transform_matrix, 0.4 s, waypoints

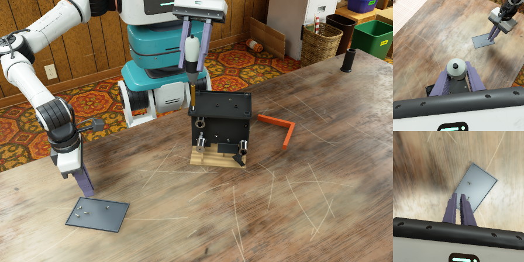R 514 -391 60, 1 11 -99, 99 -13 0, 10. L 468 -70 348, 45 -36 -81, -62 -78 0, 37. Base. Camera 1245 -359 798, -73 28 -63, 37 93 -1
right matrix: 0.134 0.991 0.012 0.514 0.985 -0.134 0.110 -0.391 0.110 -0.003 -0.994 0.060; gripper: 0.010
left matrix: 0.637 -0.624 0.454 0.468 -0.508 -0.782 -0.361 -0.070 0.580 -0.001 -0.815 0.348; gripper: 0.037
base: 0.000 0.000 0.000

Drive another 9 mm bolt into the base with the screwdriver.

right matrix: 0.122 0.992 -0.001 0.521 0.992 -0.122 0.001 -0.419 0.001 -0.001 -1.000 0.030
left matrix: 0.645 -0.611 0.459 0.468 -0.499 -0.792 -0.352 -0.070 0.579 -0.003 -0.815 0.348; gripper: 0.027
